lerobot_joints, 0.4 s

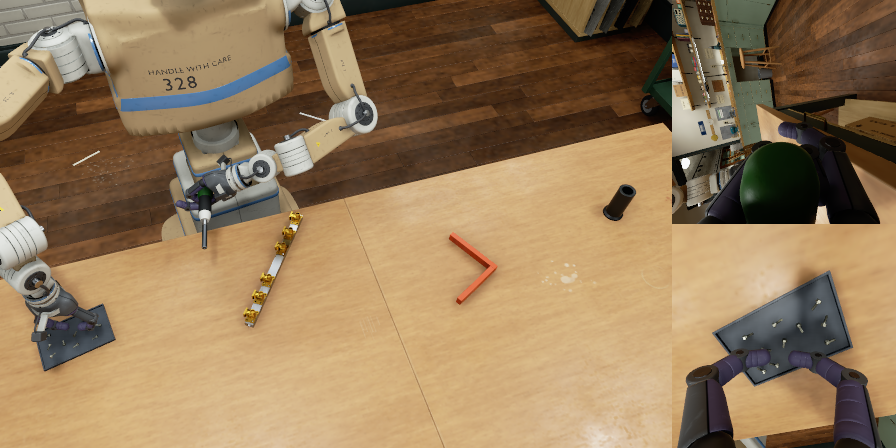R joints 102 45 -124 72 -66 15 -128, 447 -442 23, 0 0 -100, -40 -92 0, 18, tips 0 -22 130, 0 12 131. L joints 45 9 -69 95 -49 -4 41, 243 -152 66, -24 -87 -42, 11 41 -91, 0, tips 0 2 140, 0 19 73. Torso joints 427. Base. Camera 1150 -151 1131, -54 24 -81, 40 92 1
{"right_j1.pos": 101.6, "right_j2.pos": 44.5, "right_j3.pos": -123.8, "right_j4.pos": 71.5, "right_j5.pos": -65.7, "right_j6.pos": 14.5, "right_j7.pos": -128.1, "right_grip.pos": 14, "right_thumb_x.pos": 0.0, "right_thumb_y.pos": -22.4, "right_thumb_z.pos": 130.2, "right_index_x.pos": 0.0, "right_index_y.pos": 12.2, "right_index_z.pos": 130.6, "left_j1.pos": 45.2, "left_j2.pos": 8.8, "left_j3.pos": -68.5, "left_j4.pos": 95.0, "left_j5.pos": -49.1, "left_j6.pos": -4.1, "left_j7.pos": 41.1, "left_grip.pos": 0, "left_thumb_x.pos": 0.0, "left_thumb_y.pos": 1.6, "left_thumb_z.pos": 139.9, "left_index_x.pos": 0.0, "left_index_y.pos": 19.1, "left_index_z.pos": 73.0, "t1.pos": 427.4, "forward.pos": 0.0, "left.pos": 0.0, "turn_left.pos": 0.0}

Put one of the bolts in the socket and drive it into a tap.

{"right_j1.pos": 101.6, "right_j2.pos": 44.5, "right_j3.pos": -123.8, "right_j4.pos": 71.5, "right_j5.pos": -65.7, "right_j6.pos": 14.5, "right_j7.pos": -128.1, "right_grip.pos": 0, "right_thumb_x.pos": 0.0, "right_thumb_y.pos": -13.8, "right_thumb_z.pos": 126.7, "right_index_x.pos": 0.0, "right_index_y.pos": 1.9, "right_index_z.pos": 124.8, "left_j1.pos": 45.4, "left_j2.pos": 8.8, "left_j3.pos": -68.6, "left_j4.pos": 95.3, "left_j5.pos": -49.2, "left_j6.pos": -4.5, "left_j7.pos": 41.3, "left_grip.pos": 0, "left_thumb_x.pos": 0.0, "left_thumb_y.pos": -4.3, "left_thumb_z.pos": 137.8, "left_index_x.pos": 0.0, "left_index_y.pos": -10.9, "left_index_z.pos": 21.0, "t1.pos": 427.5, "forward.pos": 0.0, "left.pos": -0.2, "turn_left.pos": 0.0}
